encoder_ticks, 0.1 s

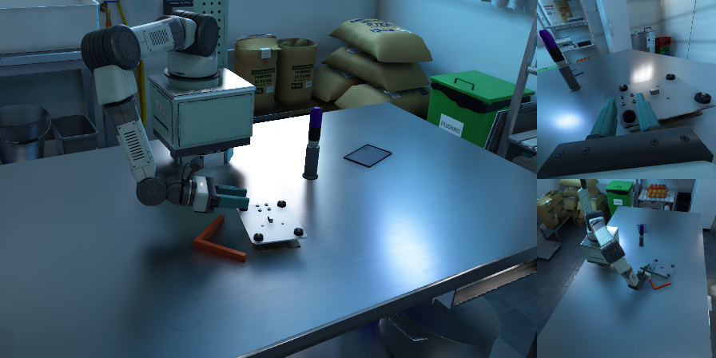R joints 54 79 19 102 57 63 9, 400 -69 66, 34 93 -18, 94 -34 0, 35. Camera 1450 -645 749, -75 47 -46, 50 86 6
2663,2951,2269,3213,2693,2766,2156,35

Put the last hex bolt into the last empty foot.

2647,2929,2272,3219,2686,2769,2174,35
